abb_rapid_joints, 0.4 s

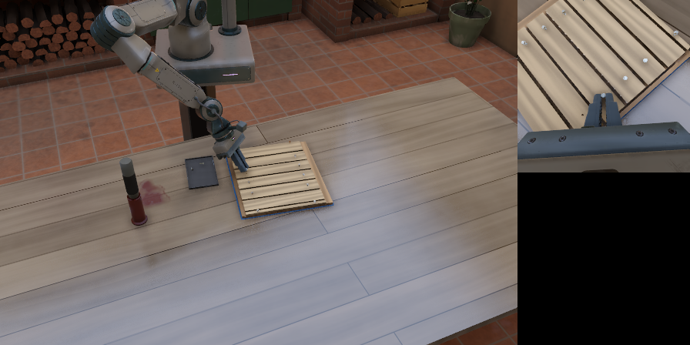R joints 36 73 48 123 -132 23 54, 497 143 41, 26 43 -87, 86 -52 0, 6. Torso joints 605. Base. Camera 1711 56 1097, -74 8 -66, 12 99 0
MoveAbsJ [36.2,73.4,48.4,123.1,-132.2,22.6,53.5], vmax, fine, tool0;
g_MoveTo 6.2;
Set_torso [605.5];
Set_base [0.0,0.0,0.0];

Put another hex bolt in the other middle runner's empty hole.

MoveAbsJ [36.4,73.7,48.4,123.1,-132.5,22.8,53.5], vmax, fine, tool0;
g_MoveTo 3.5;
